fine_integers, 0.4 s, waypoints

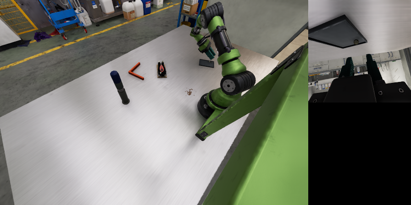R 231 -375 58, -79 -21 -57, 26 -97 0, 32. Camera 29 451 532, 38 -38 -84, -70 -71 0
23053,-37528,5847,26569,3527,-13918,3156

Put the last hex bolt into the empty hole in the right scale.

23022,-37527,3114,26571,3527,-13908,1195
